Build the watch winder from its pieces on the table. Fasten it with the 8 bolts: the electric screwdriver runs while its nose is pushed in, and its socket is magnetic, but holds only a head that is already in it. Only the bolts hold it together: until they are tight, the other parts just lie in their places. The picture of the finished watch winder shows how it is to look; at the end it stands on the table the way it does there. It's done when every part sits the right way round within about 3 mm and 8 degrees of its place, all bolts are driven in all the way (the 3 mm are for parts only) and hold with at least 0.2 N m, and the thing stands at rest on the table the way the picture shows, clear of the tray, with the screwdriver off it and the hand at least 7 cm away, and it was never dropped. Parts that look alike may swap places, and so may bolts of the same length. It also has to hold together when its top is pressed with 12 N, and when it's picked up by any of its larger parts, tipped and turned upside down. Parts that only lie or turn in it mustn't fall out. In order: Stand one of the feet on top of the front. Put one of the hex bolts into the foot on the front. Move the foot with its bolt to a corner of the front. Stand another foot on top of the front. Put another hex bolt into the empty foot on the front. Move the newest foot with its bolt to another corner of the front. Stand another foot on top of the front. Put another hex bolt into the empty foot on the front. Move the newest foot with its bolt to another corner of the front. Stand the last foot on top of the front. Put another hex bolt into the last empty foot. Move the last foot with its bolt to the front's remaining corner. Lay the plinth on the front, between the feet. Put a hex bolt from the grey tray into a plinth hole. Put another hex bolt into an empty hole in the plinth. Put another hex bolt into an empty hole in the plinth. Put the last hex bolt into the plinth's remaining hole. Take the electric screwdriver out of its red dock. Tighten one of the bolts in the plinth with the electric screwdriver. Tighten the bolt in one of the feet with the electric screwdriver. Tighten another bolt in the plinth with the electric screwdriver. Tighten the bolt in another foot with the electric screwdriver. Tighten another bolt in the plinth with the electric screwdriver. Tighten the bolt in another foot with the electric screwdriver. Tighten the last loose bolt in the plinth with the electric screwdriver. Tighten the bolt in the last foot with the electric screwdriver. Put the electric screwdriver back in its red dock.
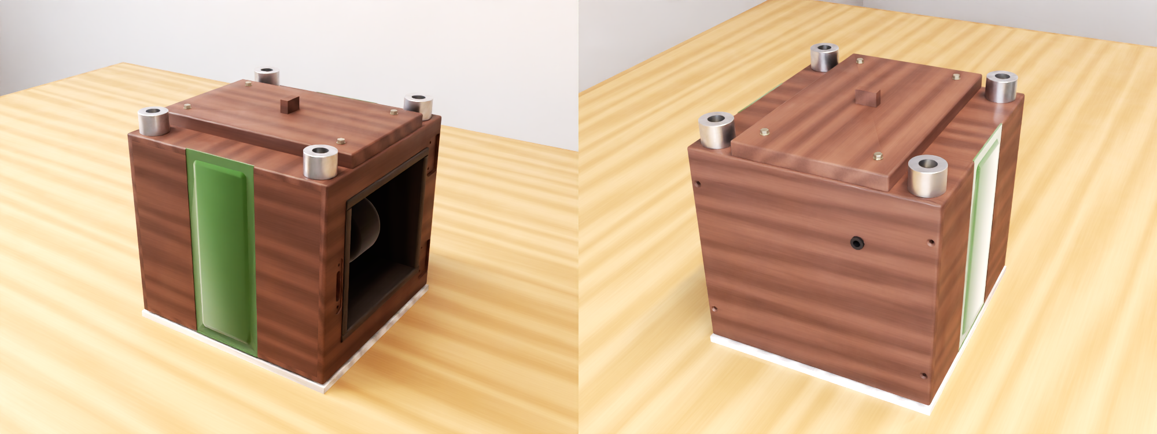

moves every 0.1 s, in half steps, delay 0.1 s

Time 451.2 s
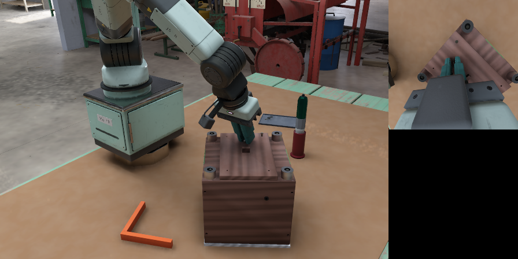C528 R523610448530590533574500433011e446507453

R497496497536500466500
R497496497533500469500
R499498497526500476500
R499500497520500482500
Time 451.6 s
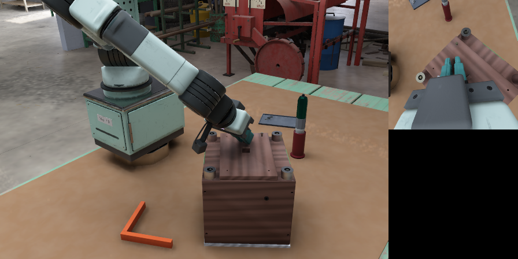C528 R522609448548569553574500433011e431523442

R500500500515500488500
R499500502509500493500
hold
hold
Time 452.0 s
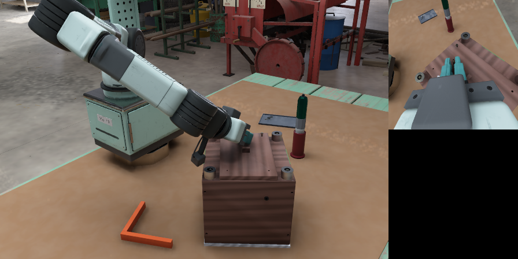C528 R522609448555558561574500433011e426532438

hold
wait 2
R500502500500500500489
hold
hold
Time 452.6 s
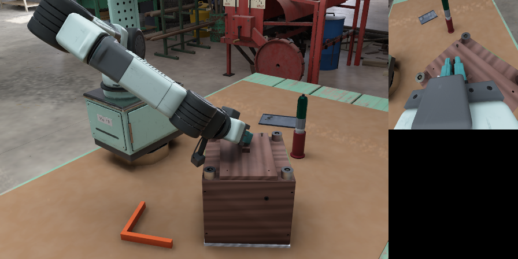C528 R522609448555557561574500433007e425532438

hold
hold
hold
hold
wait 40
